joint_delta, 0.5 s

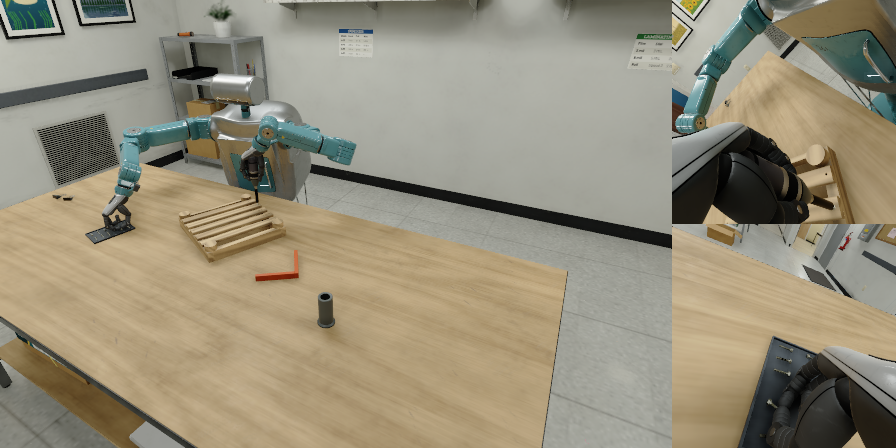R joints 110 43 -99 85 59 -66 95, 708 -264 -1, 7 26 -96, 78 -62 -10, 0, tips 18 39 106, 19 52 107, 7 44 64. L joints 111 60 -66 121 119 -81 -33, 438 178 162, 7 6 -100, 12 99 7, 25, tips 16 -26 124, 24 -66 124, 6 -66 123. Torso joints 108. Base. Camera 1680 975 761, -82 -31 -49, -34 94 -2

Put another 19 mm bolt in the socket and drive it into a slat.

R508502506505510487493500t501504499i501496498m500501499 L501500501500501499501485t503467486i497514495m500514494 B500500500
